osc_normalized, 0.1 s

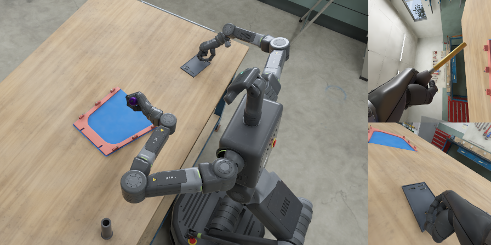R 435 -545 11, -7 24 -97, 92 40 4, 0, tips 19 40 105, 19 53 107, 7 45 62, -10 43 56, -22 42 51. L 562 93 248, 87 33 -36, -48 73 -48, 0, tips 36 -63 103, 20 -36 71, 5 -35 71, -9 -30 66, -21 -29 65. Base. Camera 1 1030 1631, 17 -57 -80, -89 -44 12

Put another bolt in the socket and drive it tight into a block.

[0.000, 0.000, 0.000, 0.000, 0.000, 0.000, 1.00, 0.000, 0.000, 0.000, 0.000, 0.000, 0.000, 0.000, 0.000, 0.000, 0.000, 0.000, 0.000, 0.000, 0.000, 0.000, 0.000, 0.000, 0.000, 0.000, 0.000, 0.000, 1.00, 0.000, 0.000, 0.000, -0.006, -0.004, 0.006, 0.000, 0.000, 0.000, 0.000, 0.000, 0.000, 0.000, 0.000, 0.000, 0.000, 0.000, 0.000]
